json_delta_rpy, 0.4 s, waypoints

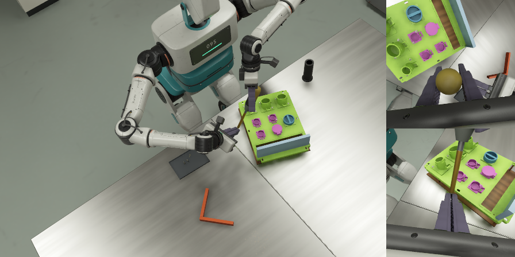R 434 -119 107, -22 68 -70, 97 21 -11, 2. L 440 -33 217, 26 -22 -94, 71 -61 34, 35. Base. Camera 1211 -631 1663, -49 21 -85, 58 80 -14

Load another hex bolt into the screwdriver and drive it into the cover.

{"right": {"position": {"x": -0.2, "y": -0.2, "z": 1.3}, "rotation": {"roll": 0.1, "pitch": 0.6, "yaw": 0.5}, "grip": 0.00}, "left": {"position": {"x": 3.2, "y": -2.4, "z": 2.0}, "rotation": {"roll": 0.8, "pitch": -8.1, "yaw": -15.0}, "grip": 0.18}, "base": {"forward": -0.1, "left": 0.0, "turn_left": 0.0}}
